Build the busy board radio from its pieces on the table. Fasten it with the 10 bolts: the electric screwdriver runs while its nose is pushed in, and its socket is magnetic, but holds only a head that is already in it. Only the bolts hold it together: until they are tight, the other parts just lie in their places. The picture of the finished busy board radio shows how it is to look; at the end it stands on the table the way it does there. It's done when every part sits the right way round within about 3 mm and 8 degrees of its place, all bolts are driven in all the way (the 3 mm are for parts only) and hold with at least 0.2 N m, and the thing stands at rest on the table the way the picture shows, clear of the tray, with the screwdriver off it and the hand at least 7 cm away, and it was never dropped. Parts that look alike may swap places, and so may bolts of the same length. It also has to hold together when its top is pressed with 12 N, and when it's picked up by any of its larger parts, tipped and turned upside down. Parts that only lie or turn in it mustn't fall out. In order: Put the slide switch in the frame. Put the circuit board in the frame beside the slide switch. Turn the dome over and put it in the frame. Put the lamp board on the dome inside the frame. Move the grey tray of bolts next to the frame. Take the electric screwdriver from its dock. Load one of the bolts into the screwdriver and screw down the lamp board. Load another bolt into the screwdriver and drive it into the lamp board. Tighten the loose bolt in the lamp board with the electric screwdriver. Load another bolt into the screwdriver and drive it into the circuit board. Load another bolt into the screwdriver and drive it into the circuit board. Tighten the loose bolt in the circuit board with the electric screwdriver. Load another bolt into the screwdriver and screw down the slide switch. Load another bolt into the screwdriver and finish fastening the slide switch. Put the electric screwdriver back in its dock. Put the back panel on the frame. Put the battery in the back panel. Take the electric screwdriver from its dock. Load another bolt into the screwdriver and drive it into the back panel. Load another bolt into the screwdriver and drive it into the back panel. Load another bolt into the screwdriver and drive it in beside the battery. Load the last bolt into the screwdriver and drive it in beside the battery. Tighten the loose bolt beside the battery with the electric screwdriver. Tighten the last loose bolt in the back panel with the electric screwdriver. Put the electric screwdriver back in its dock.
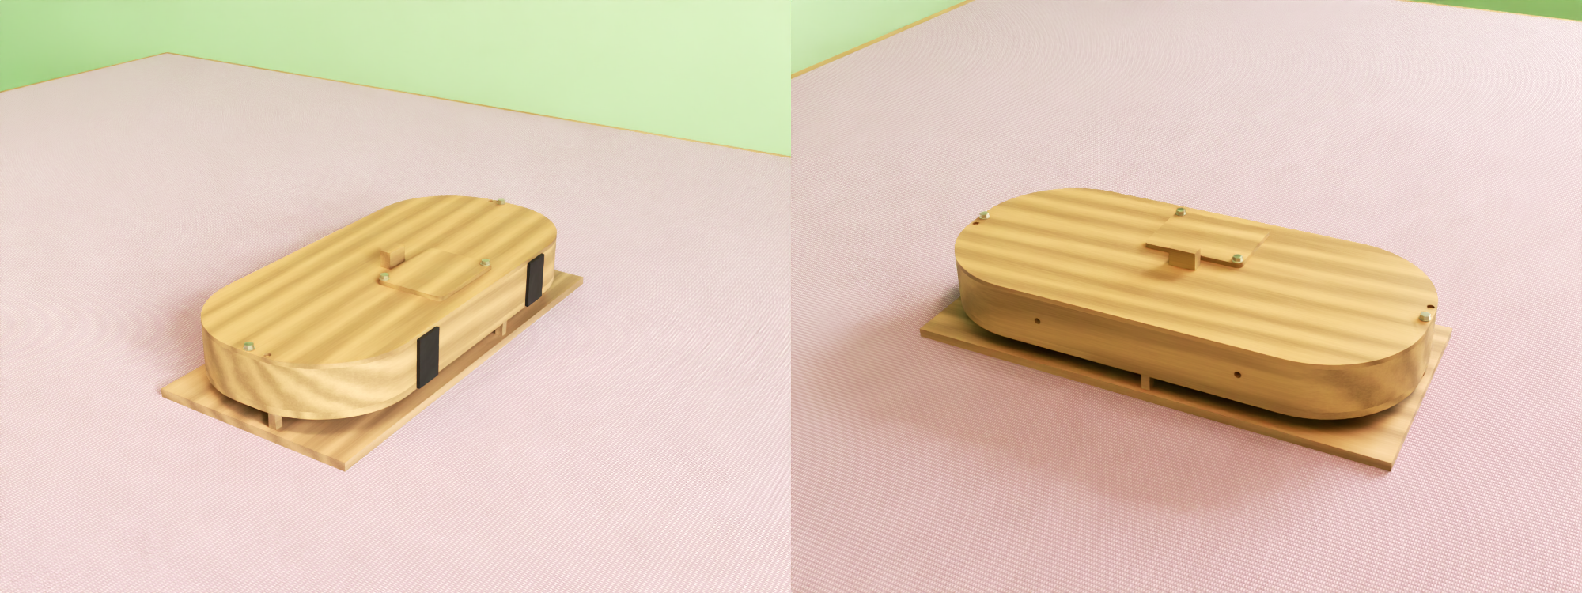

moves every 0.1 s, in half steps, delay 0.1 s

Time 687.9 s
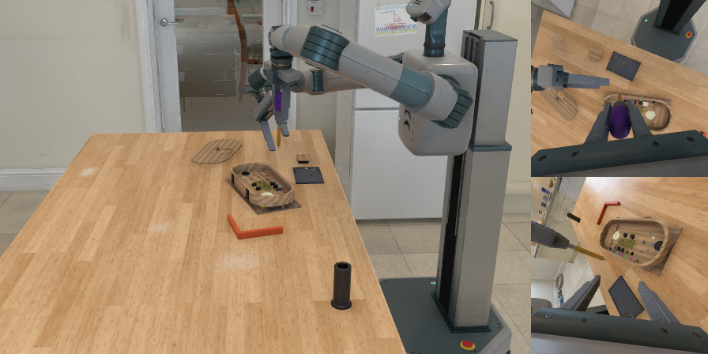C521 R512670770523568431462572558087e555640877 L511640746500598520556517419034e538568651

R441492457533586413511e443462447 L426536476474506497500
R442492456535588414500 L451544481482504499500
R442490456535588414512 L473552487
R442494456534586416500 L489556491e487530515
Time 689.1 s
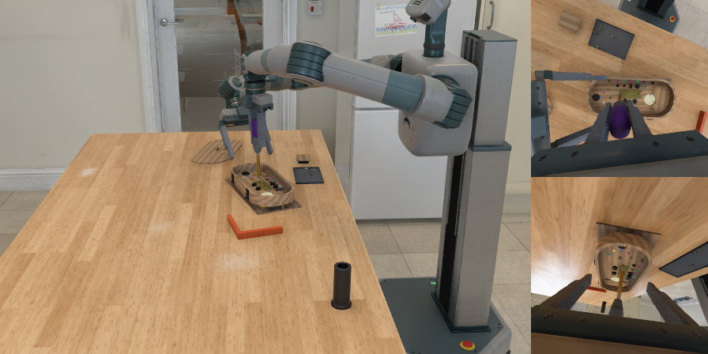C521 R489675750526570434593501537127e534629853 L495662741504600503552500415034e530579664

R514544471
R509534480
R507524488
R504516493
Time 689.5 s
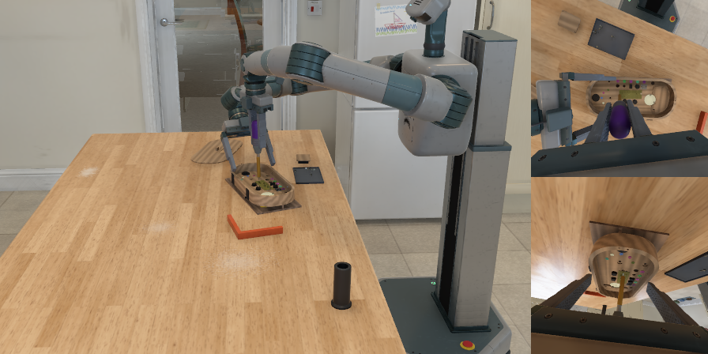C521 R491683745525570433593500536127e534634851 L495662741504600503552500415034e530580664

hold
hold
hold
R503504499
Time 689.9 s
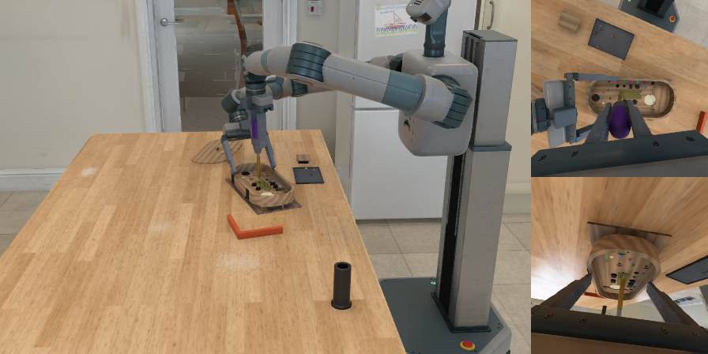C521 R492685744525570433593500536127e534635850 L495662741504600503552500415034e530580664

hold
R503504499502500501500
hold
hold
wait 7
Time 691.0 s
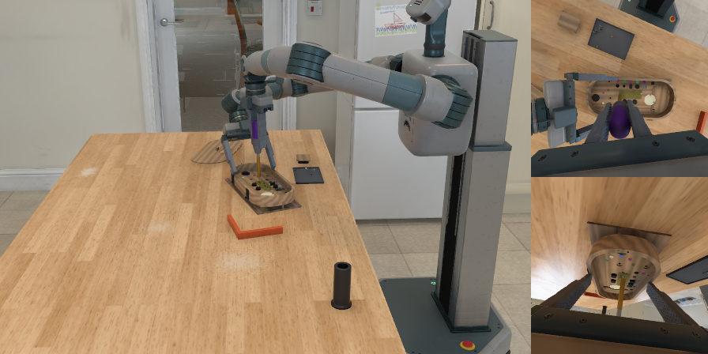C521 R492685744525570433593500536127e534635850 L495662741504600503552500415034e530580664

hold
hold
hold
hold
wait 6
